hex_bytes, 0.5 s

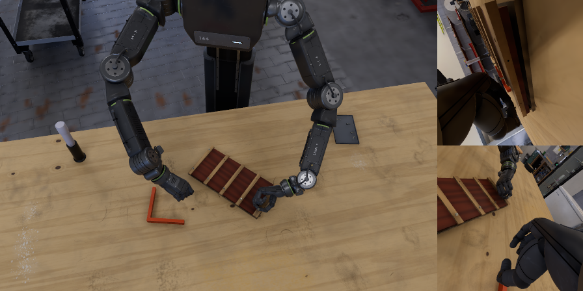R -120 1089 523, 0 100 0, 94 0 -33, 12, tips 14 22 90, 14 56 92, 5 36 62, -8 34 55, -18 33 50. L 146 1166 492, -49 42 -76, 82 -5 -56, 0, tips 15 -33 90, 16 -43 92, 6 -37 59, -8 -35 52, -18 -33 47. Base. Camera 1200, 1 84 55, 100 -1 0

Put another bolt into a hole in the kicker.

807802833800800800DA9800800800800800800800800800800800800800800800833805816800800800FFF800800800800800800800800800800800800800800800800800800
